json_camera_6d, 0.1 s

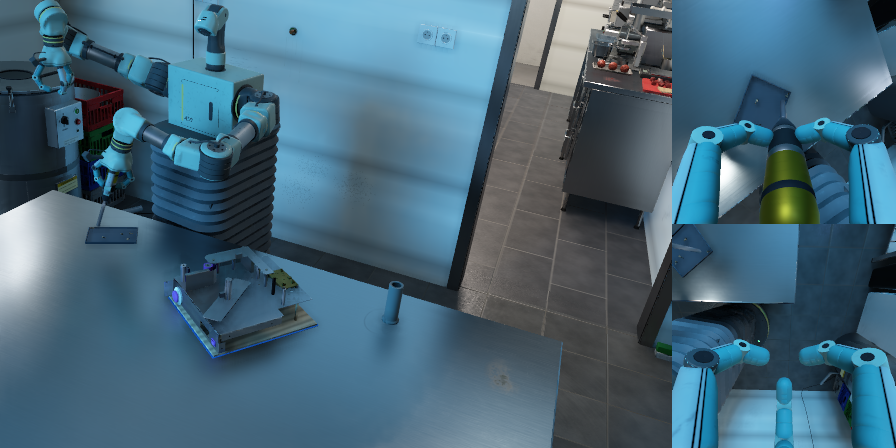R -891 -423 2085, -11 88 46, -65 -41 64, 36, tips 0 -26 133, 23 13 133, -22 13 133. L -685 -103 1953, -41 78 47, -83 -53 16, 28, tips 0 22 132, 16 -12 131, -23 -9 132. Base. Camera 1025, 11 -88 -46
{"right": {"position": [-0.891, -0.423, 2.085], "rotation": [-0.755, 0.226, -0.616, -0.647, -0.412, 0.642], "gripper": 0.036, "thumb": [0.000, -0.026, 0.133], "index": [0.023, 0.013, 0.133], "middle": [-0.022, 0.013, 0.133]}, "left": {"position": [-0.685, -0.103, 1.953], "rotation": [-0.377, 0.322, -0.868, -0.831, -0.532, 0.163], "gripper": 0.028, "thumb": [0.000, 0.022, 0.132], "index": [0.016, -0.012, 0.131], "middle": [-0.023, -0.009, 0.132]}, "base": [0.000, 0.000, 0.000]}

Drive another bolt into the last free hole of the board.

{"right": {"position": [-0.892, -0.423, 2.086], "rotation": [-0.755, 0.226, -0.615, -0.646, -0.412, 0.642], "gripper": 0.036, "thumb": [0.000, -0.026, 0.133], "index": [0.023, 0.014, 0.133], "middle": [-0.022, 0.013, 0.133]}, "left": {"position": [-0.644, -0.077, 1.960], "rotation": [-0.335, 0.265, -0.904, -0.654, -0.756, 0.021], "gripper": 0.013, "thumb": [0.000, 0.006, 0.122], "index": [-0.005, 0.001, 0.114], "middle": [0.000, 0.001, 0.115]}, "base": [0.000, 0.000, 0.000]}
